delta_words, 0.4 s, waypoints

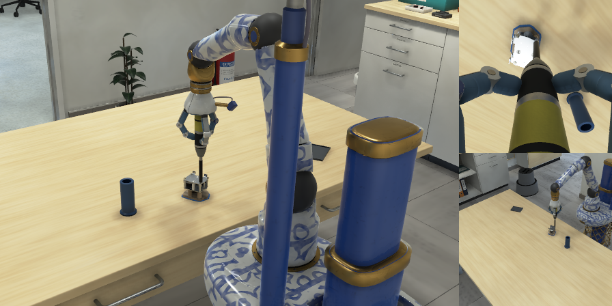R -64 690 1515, -1 100 0, -65 -1 -76, 29, tips 0 -23 132, 23 12 132, -17 8 132. Base. Camera 884, 1 43 90, 100 -3 0

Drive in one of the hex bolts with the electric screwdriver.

R right 0 tipaway 0 close 15t500515491i480488486m520488482 B500500500
